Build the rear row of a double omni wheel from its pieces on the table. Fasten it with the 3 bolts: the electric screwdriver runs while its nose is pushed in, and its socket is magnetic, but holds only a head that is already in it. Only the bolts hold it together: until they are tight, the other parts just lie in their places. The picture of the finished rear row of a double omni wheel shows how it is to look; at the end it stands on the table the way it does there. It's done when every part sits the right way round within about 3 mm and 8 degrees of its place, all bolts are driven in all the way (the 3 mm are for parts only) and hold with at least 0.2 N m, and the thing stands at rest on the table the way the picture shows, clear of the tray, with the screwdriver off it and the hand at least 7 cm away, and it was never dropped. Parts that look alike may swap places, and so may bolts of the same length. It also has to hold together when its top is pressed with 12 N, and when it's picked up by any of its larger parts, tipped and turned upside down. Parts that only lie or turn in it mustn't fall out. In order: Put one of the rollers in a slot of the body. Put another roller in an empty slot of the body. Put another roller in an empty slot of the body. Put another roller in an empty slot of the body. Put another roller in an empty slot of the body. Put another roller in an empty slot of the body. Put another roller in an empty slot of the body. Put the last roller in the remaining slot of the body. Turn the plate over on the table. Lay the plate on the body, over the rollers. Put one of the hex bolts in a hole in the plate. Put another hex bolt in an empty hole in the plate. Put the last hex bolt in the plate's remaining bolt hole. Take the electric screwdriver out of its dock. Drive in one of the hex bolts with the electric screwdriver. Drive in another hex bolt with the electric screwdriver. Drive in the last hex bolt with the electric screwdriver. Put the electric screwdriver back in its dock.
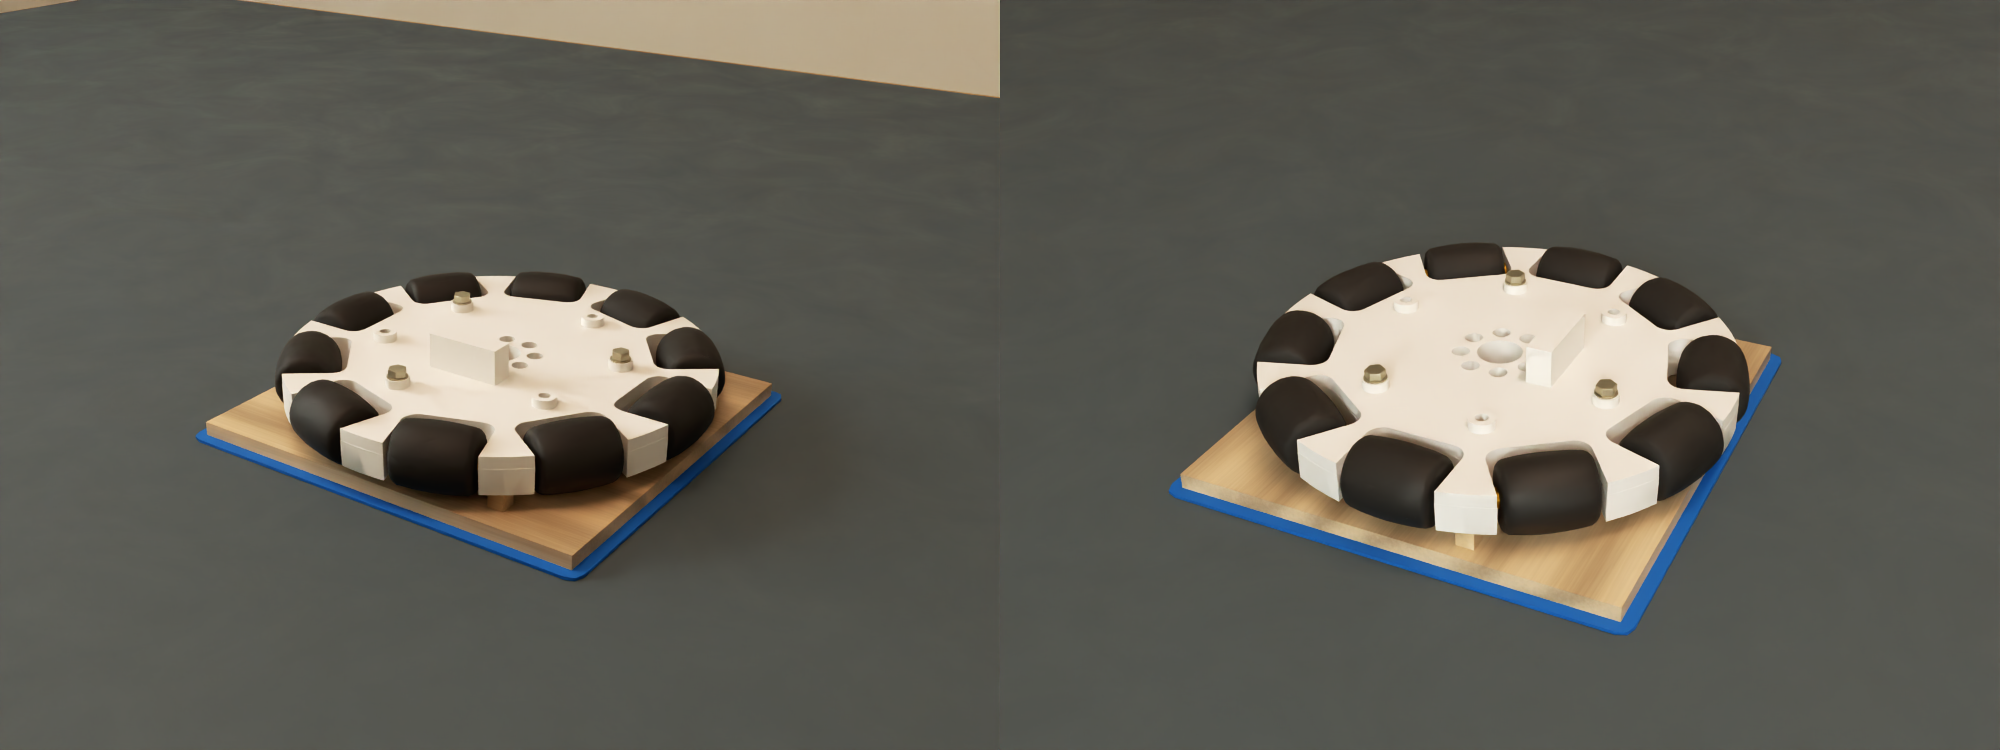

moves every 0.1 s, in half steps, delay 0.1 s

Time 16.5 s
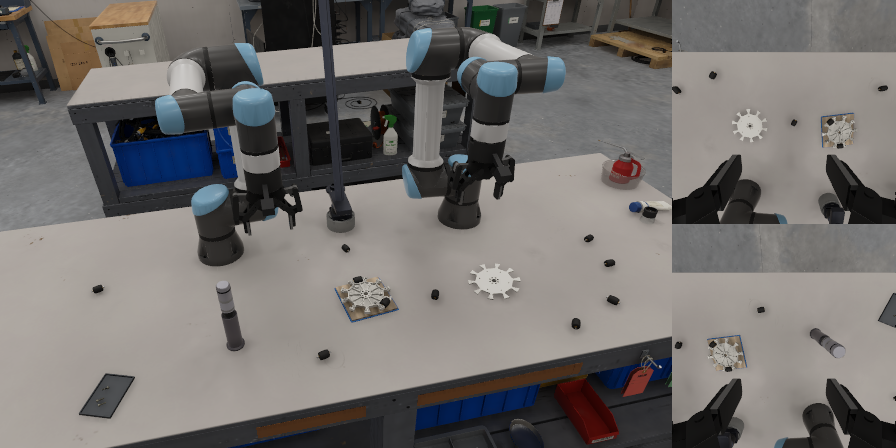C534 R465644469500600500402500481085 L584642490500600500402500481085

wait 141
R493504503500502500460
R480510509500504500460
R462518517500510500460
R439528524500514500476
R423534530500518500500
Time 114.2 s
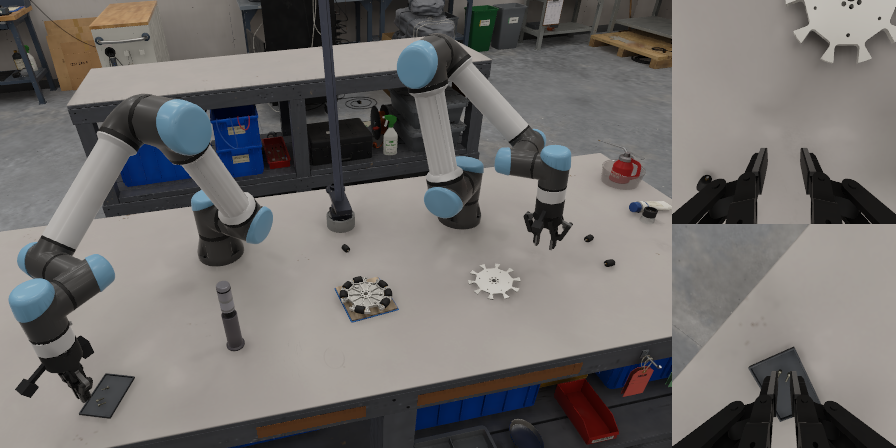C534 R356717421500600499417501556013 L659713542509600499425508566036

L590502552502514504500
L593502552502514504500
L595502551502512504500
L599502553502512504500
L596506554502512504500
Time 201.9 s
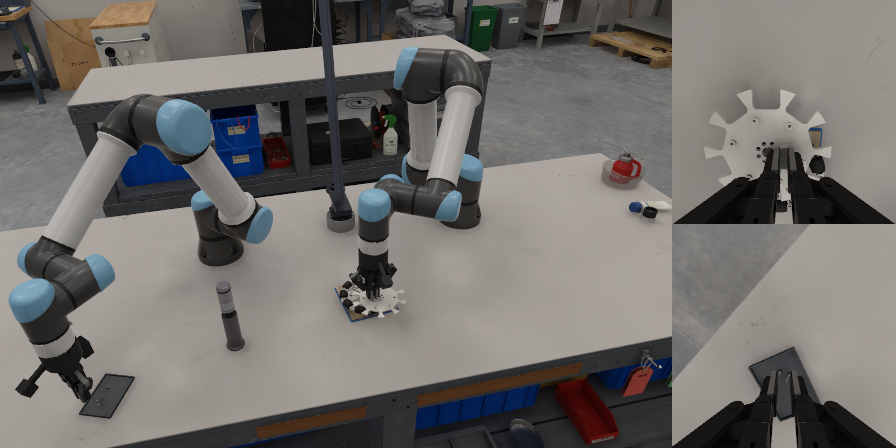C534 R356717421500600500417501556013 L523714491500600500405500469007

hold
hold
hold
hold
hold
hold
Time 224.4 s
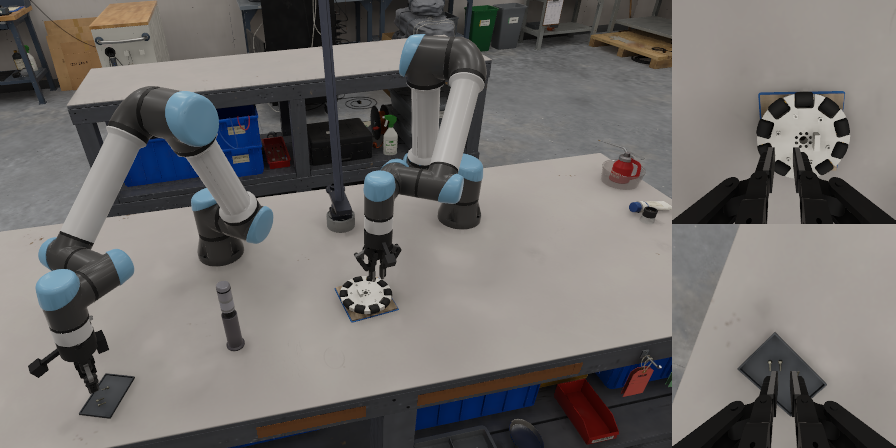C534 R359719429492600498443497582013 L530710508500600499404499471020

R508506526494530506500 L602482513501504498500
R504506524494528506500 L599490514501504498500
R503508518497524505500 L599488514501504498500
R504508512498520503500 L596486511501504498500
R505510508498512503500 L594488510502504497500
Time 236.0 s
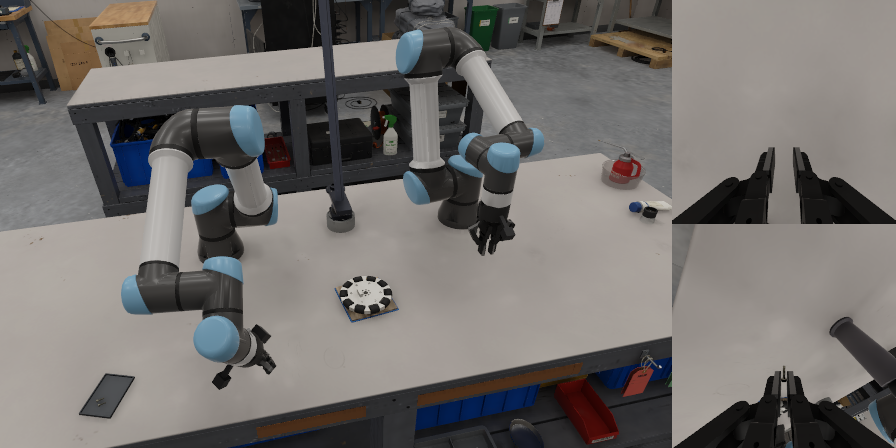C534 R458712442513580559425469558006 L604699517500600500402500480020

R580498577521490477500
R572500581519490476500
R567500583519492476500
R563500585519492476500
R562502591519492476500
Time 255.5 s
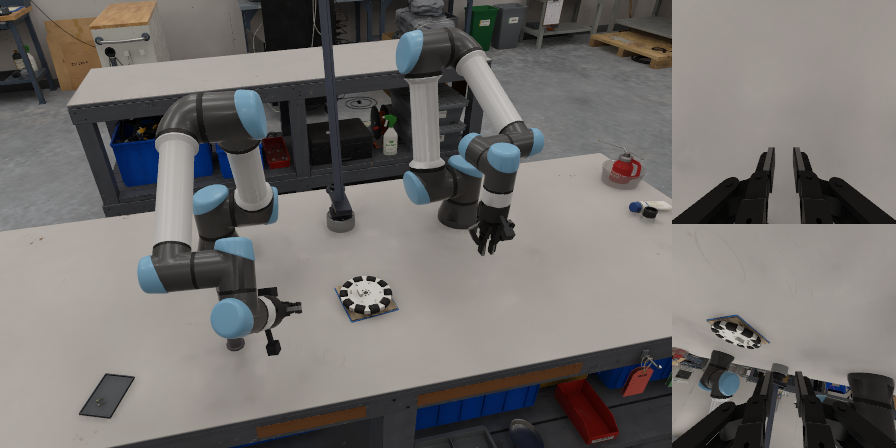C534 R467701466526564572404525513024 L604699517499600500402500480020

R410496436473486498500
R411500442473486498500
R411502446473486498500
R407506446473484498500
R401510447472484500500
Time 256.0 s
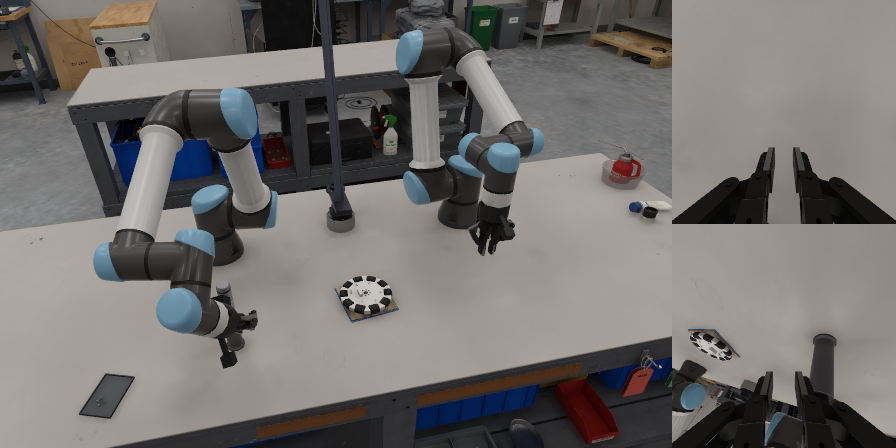C534 R442700449521579557404529494024 L604699517499600500402499480020

R401512454474484501500
R402514461474484501500
R403516467474484501500
R397520470473484502500
R396526472475482503500
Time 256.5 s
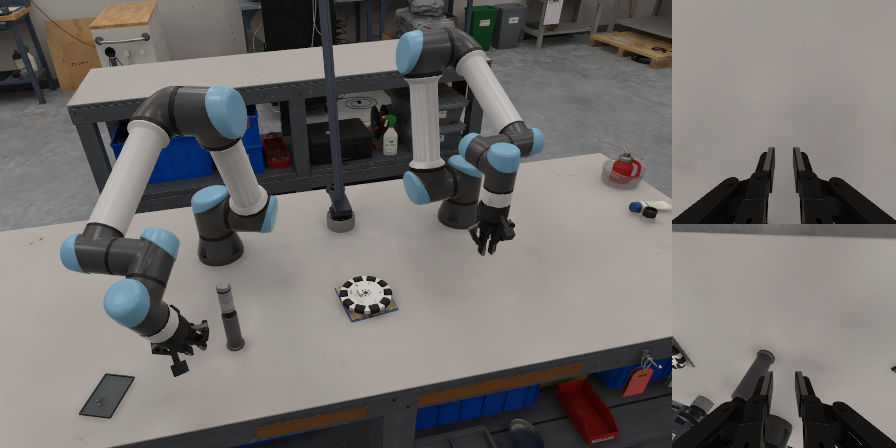C534 R416703438515591540407526474024 L604699517499600500402499480020

R399532474475482503500
R401532475476484504500
R398528475476484504500
R397528477476484504500
R399528478475482506500
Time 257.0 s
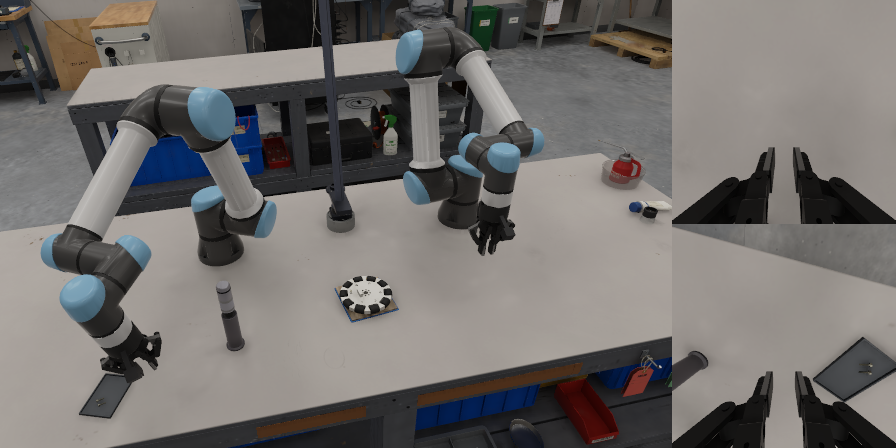C534 R387711432508598521412516455024 L604699517499600500402499480020

R406528481477484507500
R409530480480484506500
R424528482482486506500
R444524487485490505500
R463522492491494504500
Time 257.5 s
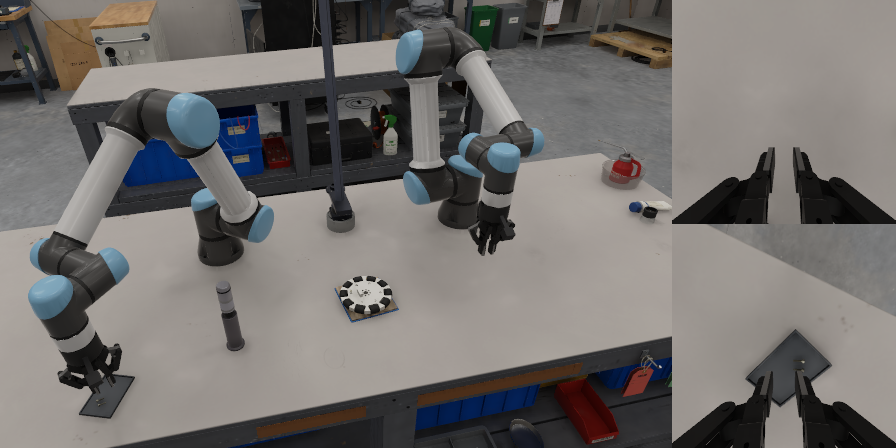C534 R364718427502600504419503442024 L604699517499600500402499480020

R483520497496496502500
hold
hold
hold
R500500500
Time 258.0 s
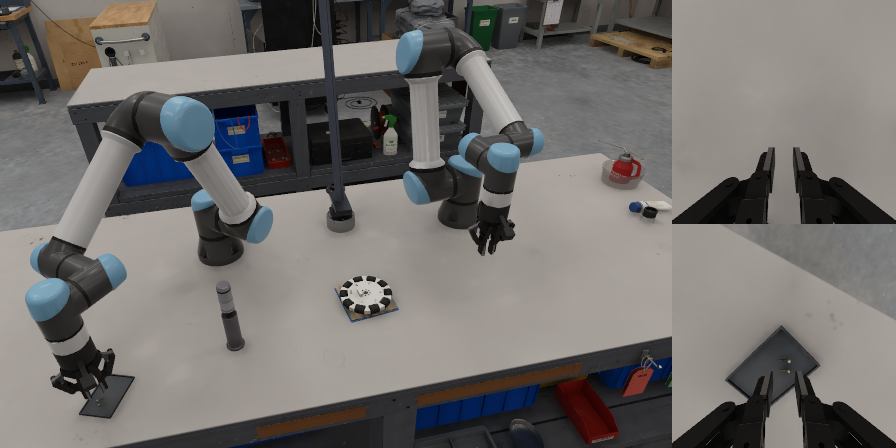C534 R360721426500600501420501440024 L604699517500600500402500480020

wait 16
R500510500
R500522500
R500528500
R500524500
R499520502
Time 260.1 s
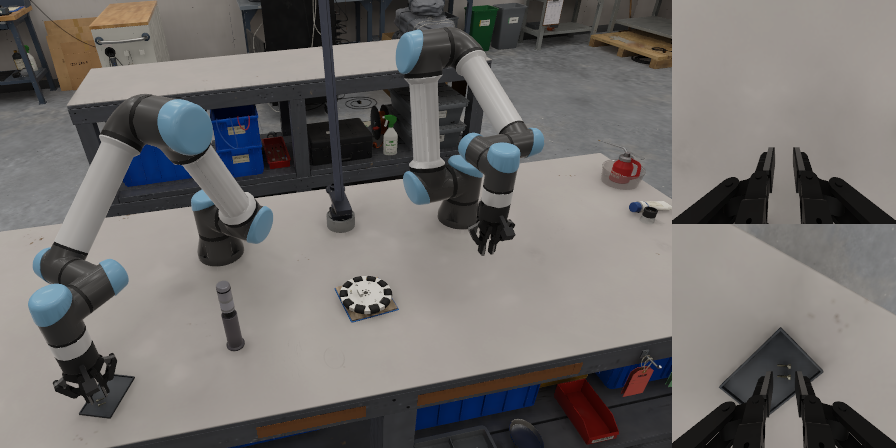C534 R360725426500600501420501440024 L604699517500600500402500480020

R499514502
R500510500
R500508500
R500508500
R500508500
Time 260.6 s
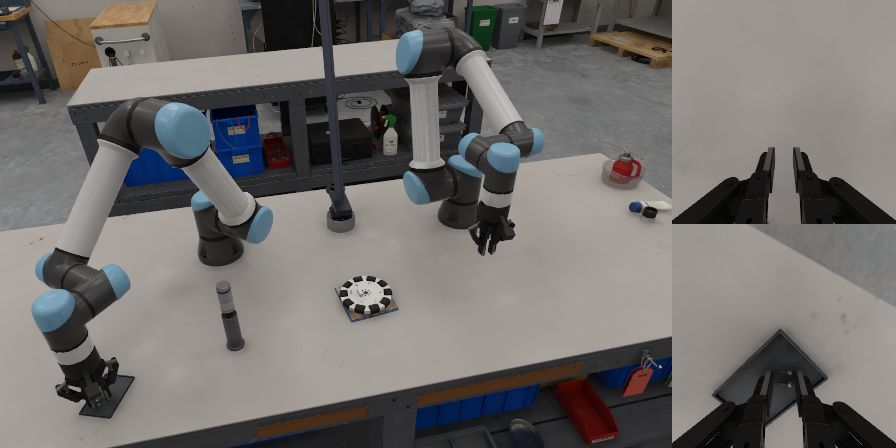C534 R360728426500600501420501440024 L604699517500600500402500480020

hold
hold
R500500500499500502490
hold
hold
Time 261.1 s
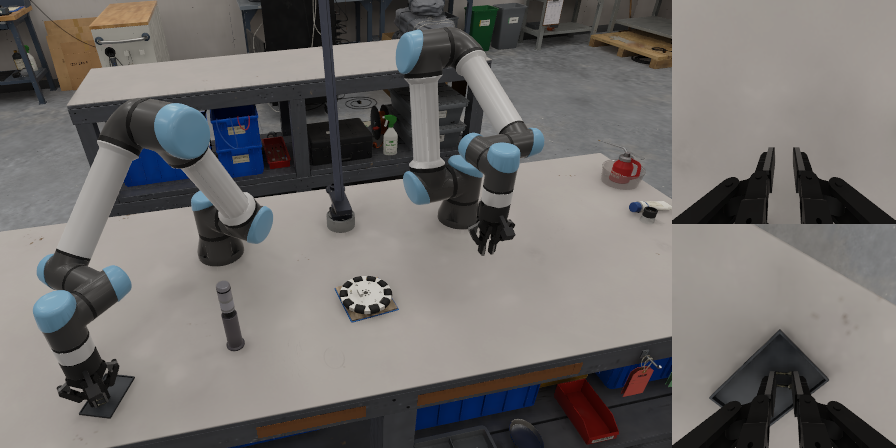C534 R360729426500600500420500440017 L604699517500600500402500480020

hold
R500502500501500498497
R500502500501500498506
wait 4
R506498501
R516494500
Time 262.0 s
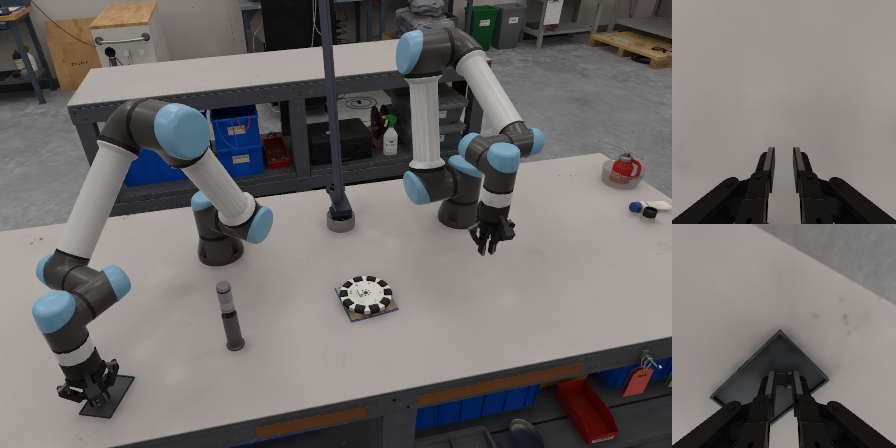C534 R360729426500600501420501440017 L604699517500600500402500480020

R519494500
R517502499
R510506499
R504504498500500500514
R500500500498500499509
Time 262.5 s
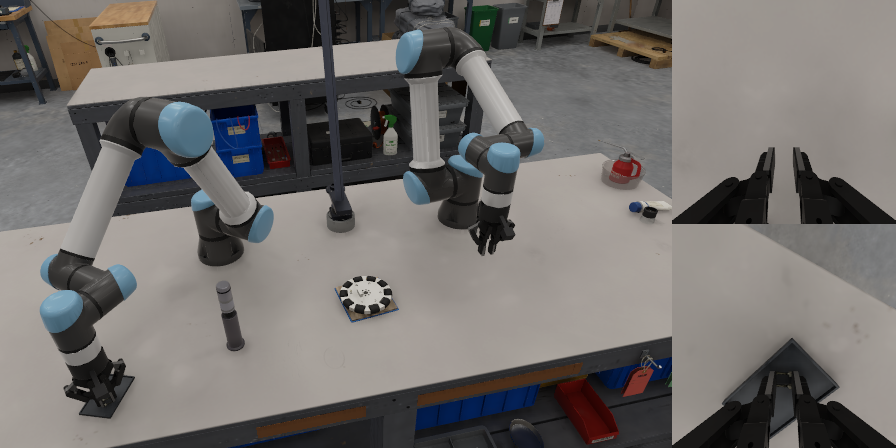C534 R364729426500600501420501440017 L604699517500600500402500480020

R500500500
hold
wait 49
R499502502
R496502507
R491502511501498503500
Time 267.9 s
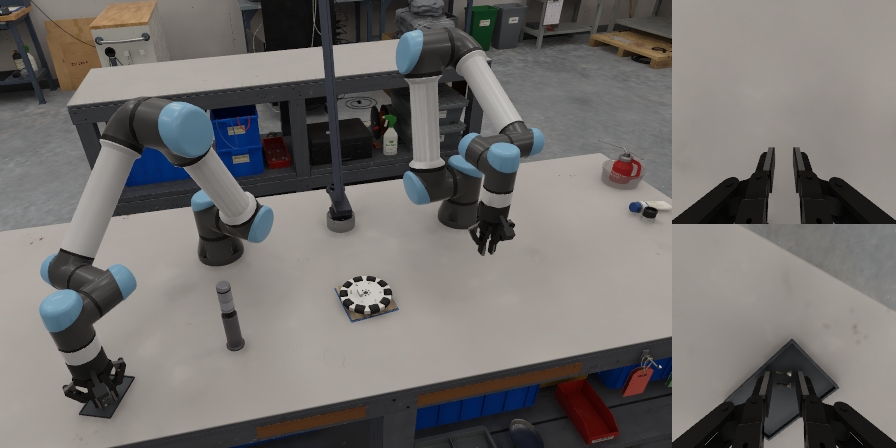C534 R364729426501600500420501440026 L604699517500600500402500480020

R491504511
R494502506
hold
hold
R500500500500500500490
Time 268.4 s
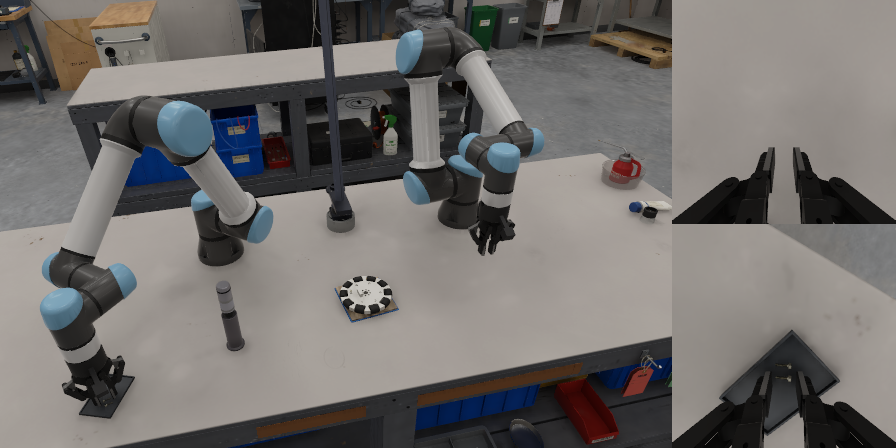C534 R363729428500600500421500439026 L604699517500600500402500480020

R500500500500500500490
R500502500500500500490
R500502500500500500497
hold
hold
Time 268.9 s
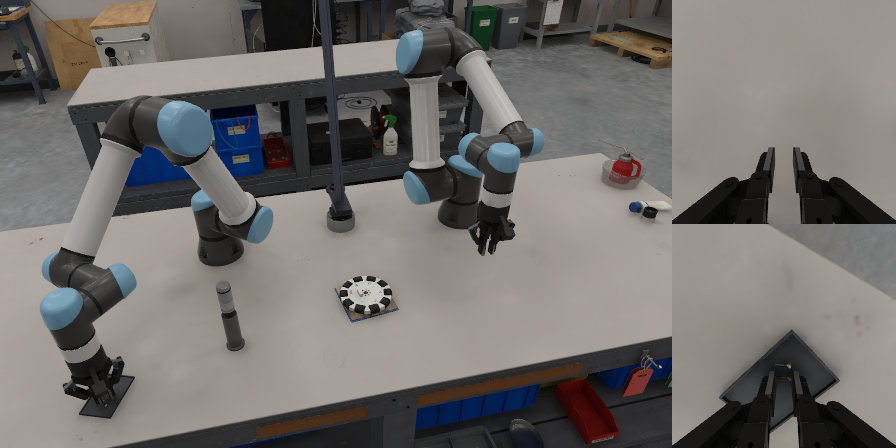C534 R362729428500600500421500439017 L604699517500600500402500480020

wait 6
R497500505
R491496511
R487496513
R488500512
R492504509
R497502505500500500515
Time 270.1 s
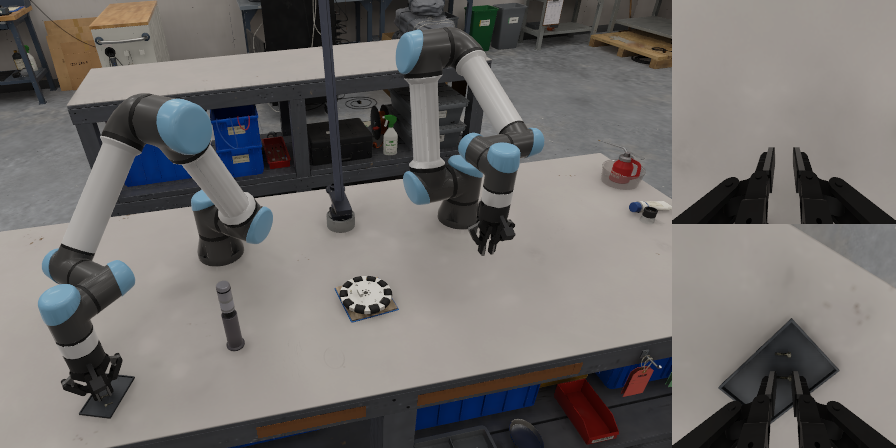C534 R360729430500600500421500439017 L604699517500600500402500480020

R499500502500500500509
hold
hold
hold
hold
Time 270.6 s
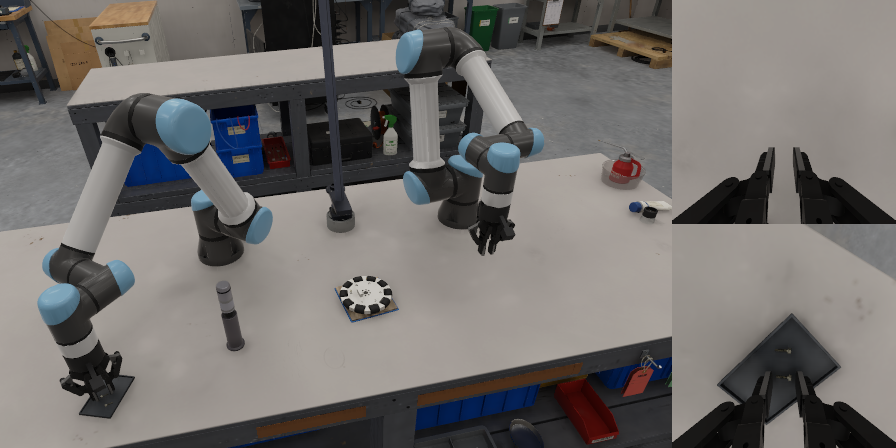C534 R360729431500600500421500439026 L604699517500600500402500480020

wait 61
R500496500
R500482500
R500468500500496500500
R500470500501486498500
R500482500502476497487
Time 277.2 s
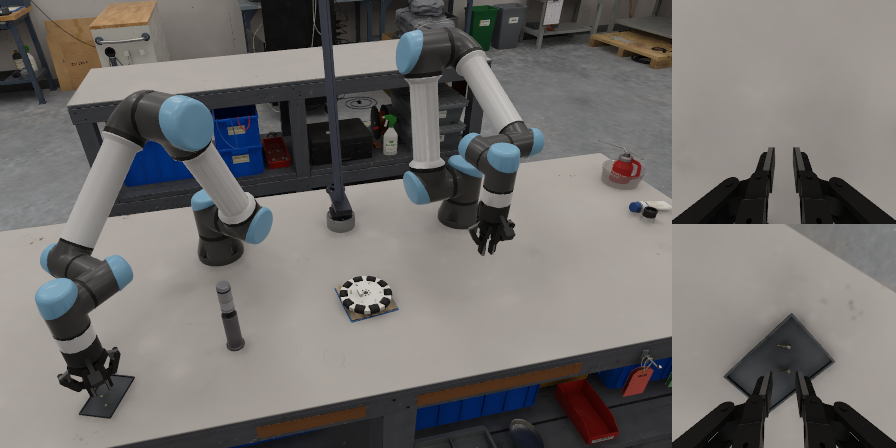C534 R360724431500600500422500437026 L604699517500600500402500480020

R499490497502468497500
R499492497502464497500
R499496497502464497500
R499496497502464497500
R499496497502464497500
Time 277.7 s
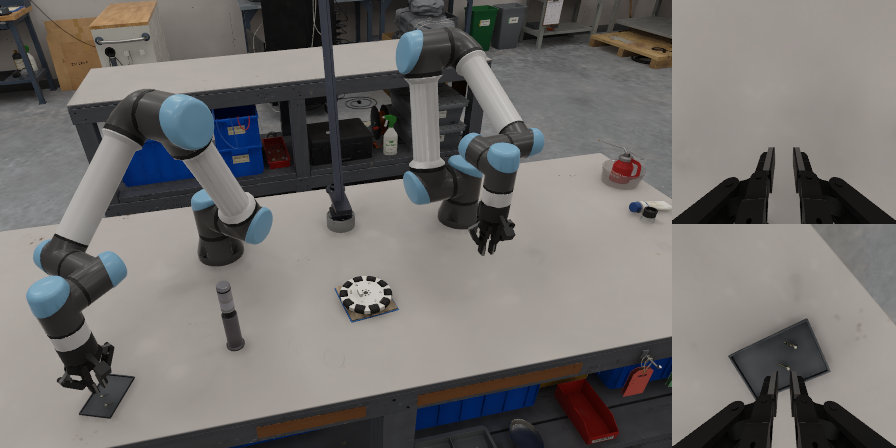C534 R360722430503600502446504416013 L604699517500600500402500480020

R499496497500464496500
R500498500501464494500
R501498498500466496500
R501498498500464496500
R498496499500464496500
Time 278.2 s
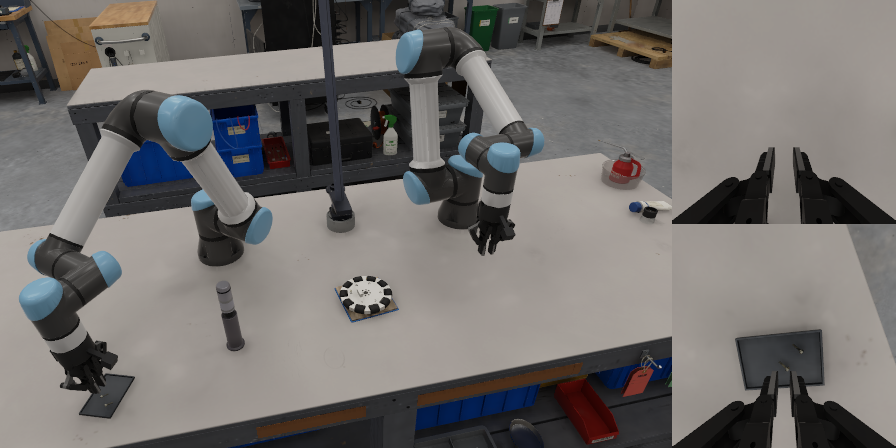C534 R360721430506600505477506403013 L604699517500600500402500480020

R497496498500464496500
R498496499500464496500
R500498500500464493500
R499496497500464493500
R498498499499466495500
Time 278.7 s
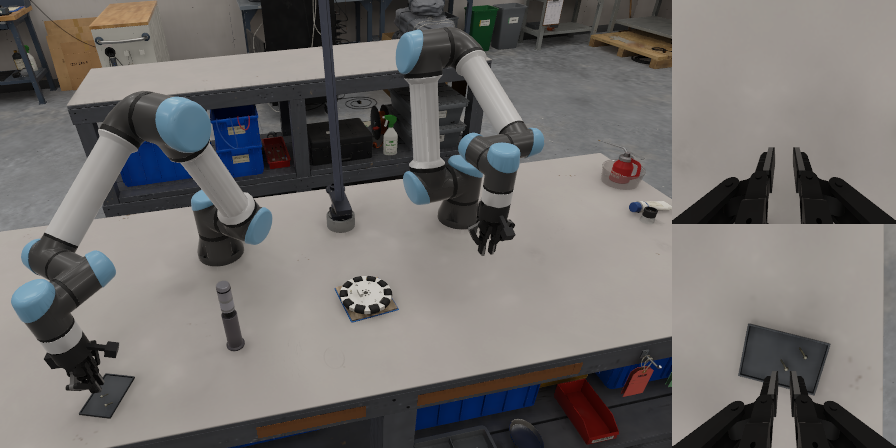C534 R359721430509599507511506401013 L604699517500600500402500480020

R498498499499464495500
R498498499499466495500
R498498499499466495500
R498500499499466495500
R501502498499466495500
